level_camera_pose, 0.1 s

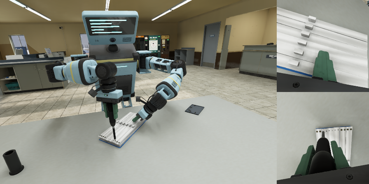R -137 300 558, 0 100 -3, -93 1 36, 34. L -42 430 731, -66 70 29, 42 1 91, 0. Base. Camera 474, -1 32 95, 100 4 0
R466575390500600497407501536034 L490608433434570529542501591000 B500500500

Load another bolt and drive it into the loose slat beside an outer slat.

R465575390500600496407501536000
